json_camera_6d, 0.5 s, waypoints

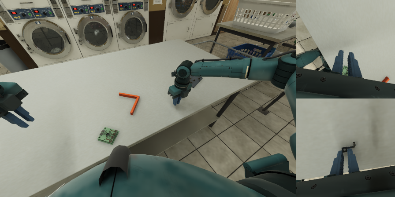R 158 21 625, 0 69 72, 87 -35 34, 12. L -399 75 365, 0 69 72, 8 -72 69, 13. Base. Head -12 46. Camera 498, 0 -70 -72
{"right": {"position": [0.158, 0.021, 0.625], "rotation": [-0.490, -0.627, 0.605, 0.872, -0.352, 0.341], "gripper": 0.012}, "left": {"position": [-0.399, 0.075, 0.365], "rotation": [-0.997, -0.060, 0.056, 0.082, -0.717, 0.693], "gripper": 0.013}, "base": [0.000, 0.000, 0.000], "head": [-0.213, 0.802]}

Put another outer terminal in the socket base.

{"right": {"position": [0.042, 0.030, 0.545], "rotation": [-0.303, -0.683, 0.664, 0.953, -0.217, 0.212], "gripper": 0.009}, "left": {"position": [-0.399, 0.076, 0.366], "rotation": [-0.997, -0.060, 0.056, 0.082, -0.716, 0.693], "gripper": 0.013}, "base": [0.000, 0.000, 0.000], "head": [-0.213, 0.802]}
